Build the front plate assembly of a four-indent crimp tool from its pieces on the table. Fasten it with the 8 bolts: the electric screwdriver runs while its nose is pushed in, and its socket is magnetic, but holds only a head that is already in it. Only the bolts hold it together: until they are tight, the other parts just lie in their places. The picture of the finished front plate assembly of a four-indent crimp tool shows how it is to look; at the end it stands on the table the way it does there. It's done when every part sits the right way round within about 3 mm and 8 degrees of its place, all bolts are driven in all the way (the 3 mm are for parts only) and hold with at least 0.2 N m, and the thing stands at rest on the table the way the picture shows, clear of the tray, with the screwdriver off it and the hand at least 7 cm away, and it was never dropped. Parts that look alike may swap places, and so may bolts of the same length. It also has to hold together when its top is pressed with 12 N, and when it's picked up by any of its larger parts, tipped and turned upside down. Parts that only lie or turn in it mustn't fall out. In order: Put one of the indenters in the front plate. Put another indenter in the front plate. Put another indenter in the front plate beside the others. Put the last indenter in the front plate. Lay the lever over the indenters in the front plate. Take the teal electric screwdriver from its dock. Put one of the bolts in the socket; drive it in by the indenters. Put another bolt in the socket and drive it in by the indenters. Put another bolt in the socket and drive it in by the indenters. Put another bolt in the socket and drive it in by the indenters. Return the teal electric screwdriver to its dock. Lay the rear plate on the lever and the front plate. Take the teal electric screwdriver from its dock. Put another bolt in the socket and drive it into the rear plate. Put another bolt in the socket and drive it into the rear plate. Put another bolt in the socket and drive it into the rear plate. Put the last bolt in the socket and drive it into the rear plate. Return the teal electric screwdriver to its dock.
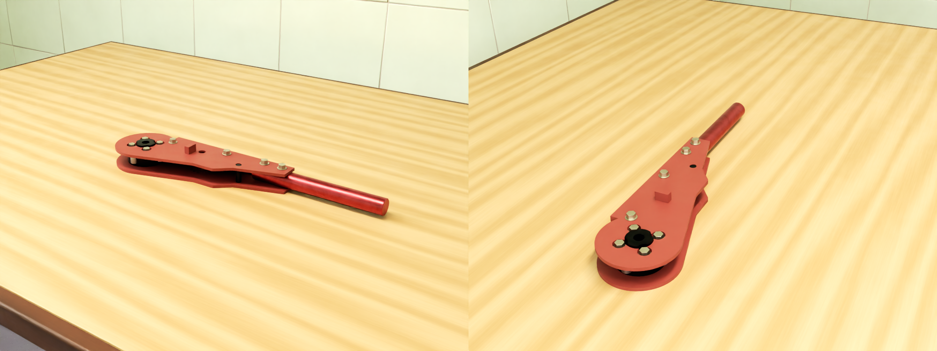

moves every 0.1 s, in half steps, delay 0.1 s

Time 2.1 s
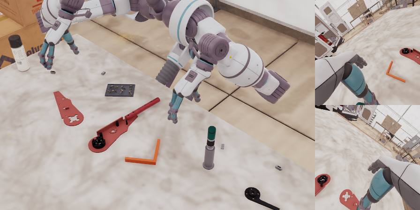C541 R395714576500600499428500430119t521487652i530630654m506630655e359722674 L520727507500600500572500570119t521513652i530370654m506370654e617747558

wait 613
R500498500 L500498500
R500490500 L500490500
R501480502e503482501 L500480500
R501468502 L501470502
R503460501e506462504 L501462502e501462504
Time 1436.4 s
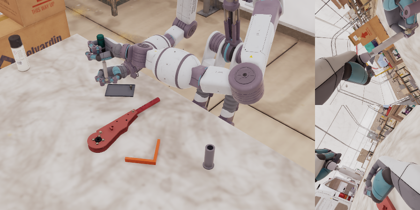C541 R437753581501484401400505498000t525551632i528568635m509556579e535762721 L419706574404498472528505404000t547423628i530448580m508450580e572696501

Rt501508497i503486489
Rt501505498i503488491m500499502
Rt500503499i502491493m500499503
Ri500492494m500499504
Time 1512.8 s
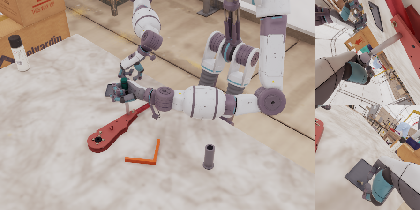C541 R460789631500600499400500495005t524540633i526576635m508554593e474727748 L440753561404498472528506404000t547423628i530448580m508450580e612753544

R493520481502502499500 L500492500
R491524478500504500500 L500488500
R495526481 L498480501
R498528490500502500500 L498468501
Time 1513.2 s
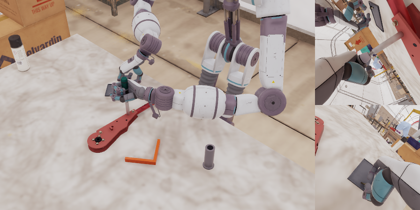C541 R459793628500600500400500497005t524540633i526576635m508554593e475730744 L440752561404497472527505404000t547423628i530448580m508450580e612753543

R500524496 L500466500
R499522498 L500474500
R500516500 L500484500500500500500
hold
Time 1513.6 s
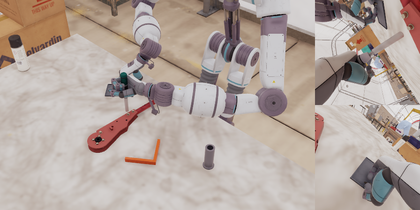C541 R458798626500600500400500497005t524540633i526576635m508554593e477733743 L440746561404495472528505404000t547423628i530448580m508450580e611750538

hold
hold
hold
hold
hold
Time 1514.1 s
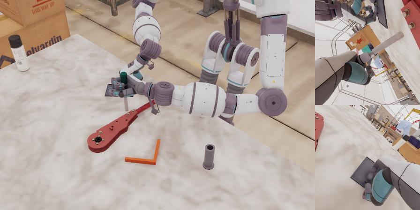C541 R458798627500600500400500497005t524540633i526576635m508554593e477733743 L440745561404495472527505404000t547423628i530448580m508450580e611750538

R500504500 Lm500499499
R500506500
R500506500
R500500500 L500500500
hold
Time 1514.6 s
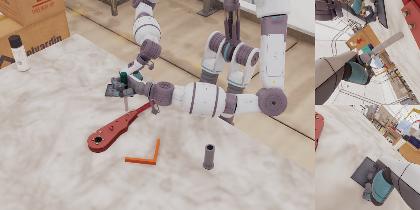C541 R459799627500600500400500497005t524540633i526576635m508554593e478733743 L440745561404495472527505404000t547423628i530448580m508450580e611750538

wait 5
Rt500501500i500498500 Lm500500499
Rt500499500i500499500
Rt500502499i500497499m500500499
Rt501505498i501496498m500499496
Ri501495498
